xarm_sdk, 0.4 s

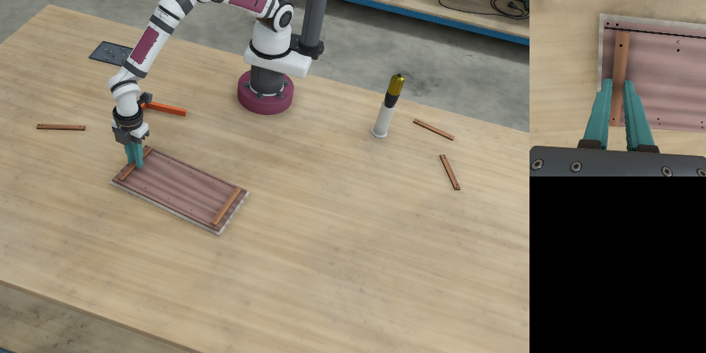R 415 -220 791, -1 0 -100, 15 99 0, 14. Camera 1196 291 1781, -65 -14 -75, -31 95 9
arm.set_servo_cartesian([414.7, -220.0, 790.7, -179.7, -0.6, 171.2])
arm.set_gripper_position(147)

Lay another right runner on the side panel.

arm.set_servo_cartesian([414.7, -219.9, 789.1, -179.7, -0.6, 171.3])
arm.set_gripper_position(92)
